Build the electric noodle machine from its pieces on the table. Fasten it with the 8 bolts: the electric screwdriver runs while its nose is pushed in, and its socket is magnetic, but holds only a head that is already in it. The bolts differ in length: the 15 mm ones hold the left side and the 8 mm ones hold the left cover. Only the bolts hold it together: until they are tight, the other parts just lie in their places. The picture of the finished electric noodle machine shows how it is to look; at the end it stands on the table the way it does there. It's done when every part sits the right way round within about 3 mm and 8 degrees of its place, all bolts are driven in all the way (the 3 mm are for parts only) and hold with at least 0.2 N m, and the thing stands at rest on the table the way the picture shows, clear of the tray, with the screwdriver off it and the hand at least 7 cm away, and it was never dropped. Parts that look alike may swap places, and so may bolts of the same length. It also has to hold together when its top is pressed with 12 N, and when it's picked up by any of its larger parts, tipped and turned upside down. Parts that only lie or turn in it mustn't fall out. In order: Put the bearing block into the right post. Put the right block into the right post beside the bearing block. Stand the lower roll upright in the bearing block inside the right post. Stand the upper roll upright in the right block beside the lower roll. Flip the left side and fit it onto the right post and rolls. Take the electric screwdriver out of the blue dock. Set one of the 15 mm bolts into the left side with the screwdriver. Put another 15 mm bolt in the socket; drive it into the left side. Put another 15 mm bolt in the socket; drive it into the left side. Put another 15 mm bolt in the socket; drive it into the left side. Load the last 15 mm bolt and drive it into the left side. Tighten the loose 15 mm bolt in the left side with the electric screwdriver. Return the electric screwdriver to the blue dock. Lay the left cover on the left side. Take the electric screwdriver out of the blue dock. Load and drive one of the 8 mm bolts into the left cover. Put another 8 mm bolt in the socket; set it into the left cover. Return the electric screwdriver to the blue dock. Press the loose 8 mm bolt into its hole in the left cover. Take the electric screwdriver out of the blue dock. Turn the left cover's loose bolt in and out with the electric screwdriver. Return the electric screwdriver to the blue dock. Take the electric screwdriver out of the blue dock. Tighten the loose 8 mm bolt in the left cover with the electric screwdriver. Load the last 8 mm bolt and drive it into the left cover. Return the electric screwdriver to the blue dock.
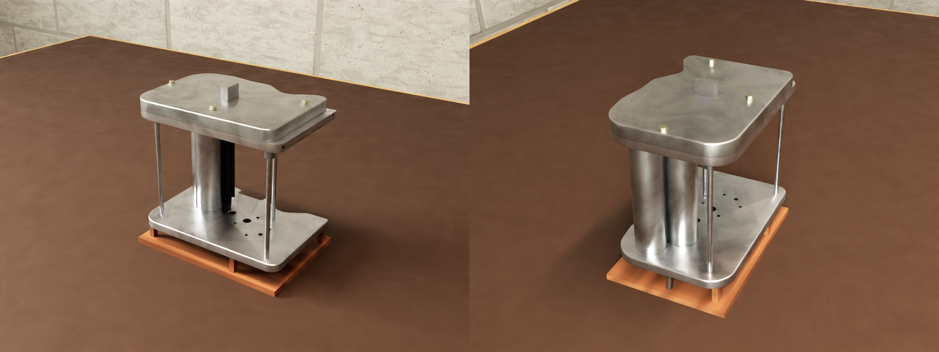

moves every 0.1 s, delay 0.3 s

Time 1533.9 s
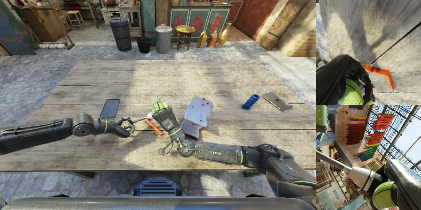C550 R497602336475515596445416499000t515543622i521550625m504544621r488547622l473589609e598605275 L469622326557527577458428556000t518461606i519448608m506455563r490457556l478459551e372565266 E500550

R500499498500500500500
hold
hold
R501499499
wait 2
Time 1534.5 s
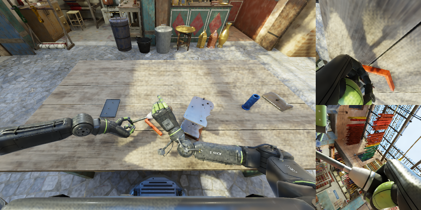C550 R497602336475515596445416499000t515543622i521550625m504544621r488547622l473589609e598605274 L469622326557527577459428556000t518461606i519448608m506455563r490457556l478459551e372565266 E500550

hold
hold
hold
hold
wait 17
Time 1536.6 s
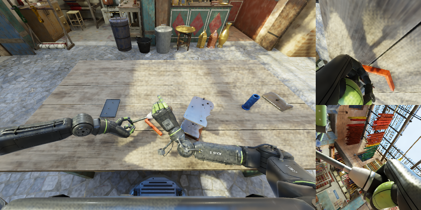C550 R497602336475515596445416499000t515543622i521550625m504544621r488547622l473589609e598605274 L469622326557527577458428556000t518461606i519448608m506455563r490457556l478459551e372565266 E500550

hold
L500499499
L499499499
L498499500
L497500500
L497500500
L497501499
L498501500
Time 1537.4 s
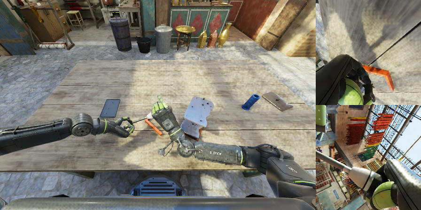C550 R497602336475515596445416499000t515543622i521549625m504544621r488547622l473589609e598605274 L468622326557527577458428555000t518461606i519448608m506455563r490457556l478459551e372565266 E500550

L498501499
L499500499
hold
hold
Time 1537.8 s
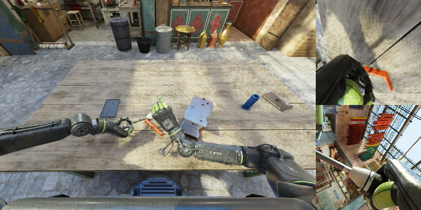C550 R497602336475515596445417499000t515543622i521549625m504544621r488547622l473589609e598605274 L467623327557527578458428555000t518461606i519448608m506455563r490457556l478459551e372564265 E500550

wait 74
Li500504498
hold
Li501504497
hold
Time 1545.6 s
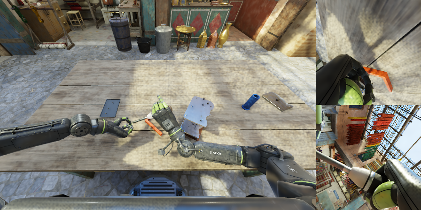C550 R497602336475515596445417499000t515543622i521549625m504544621r488547622l473589609e598605274 L466623327557527577458428556000t518461606i519448608m506455563r490457556l478459551e372564265 E500550

hold
hold
hold
hold
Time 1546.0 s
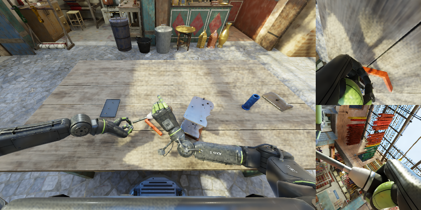C550 R497602336475515596445417499000t515543622i521549625m504544621r488547622l473589609e598605274 L466623327557527577458428556000t518461606i519448608m506455563r490457556l478459551e372564265 E500550

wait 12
Lt500496497
hold
hold
hold
hold
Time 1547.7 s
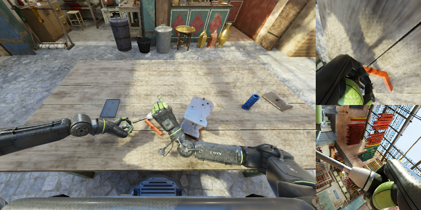C550 R497602336475515596445417499000t515543622i521549625m504544621r488547622l473589609e598605274 L466623327557527577458428556000t518461606i520448608m506455563r490457556l478459551e372564265 E500550

Li500504498
hold
hold
Lt501496498
hold
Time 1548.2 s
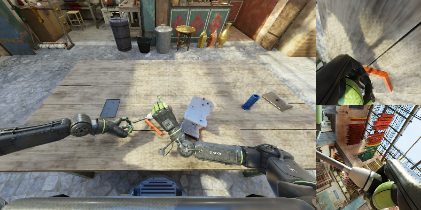C550 R497602336475515596445417499000t515543622i521549625m504544621r488547622l473589609e598605274 L466623327557527577458428556000t518461606i519449607m506455563r490457556l478459551e372564265 E500550

hold
hold
L502500497500499502500
L505500494499497504500
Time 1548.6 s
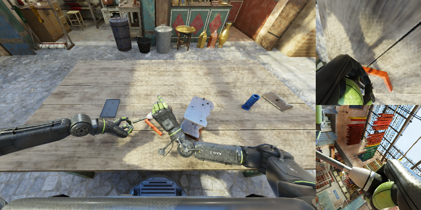C550 R497602336475515596445417499000t515543622i521549625m504544621r488547622l473589609e598605274 L466623327557527577458428556000t518461606i519449608m506455563r490457556l478459551e372564265 E500550

L505499495499496504500e502500507
L504498497
L502497499
hold
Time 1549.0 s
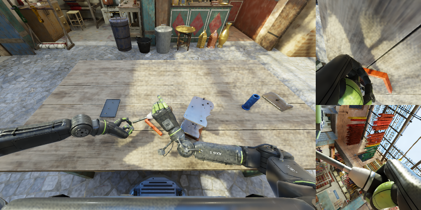C550 R497602336475515596445417499000t515543622i521549625m504544621r488547622l473589609e598605274 L467623326555529578459427555000t518461606i519449608m506455563r490457556l478459551e372565266 E500550

hold
hold
hold
hold
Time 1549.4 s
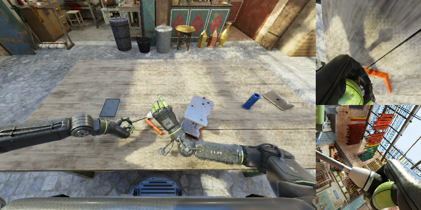C550 R499599333475515596445417499000t515543622i521549625m504544621r488547622l473589609e600603272 L469620323553530579460427555000t518461606i519449608m506455563r490457556l478459551e374561264 E500550

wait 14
Lt500496498
L501499499
L503498500
L504497500
L503497500
L502498499
L502498499
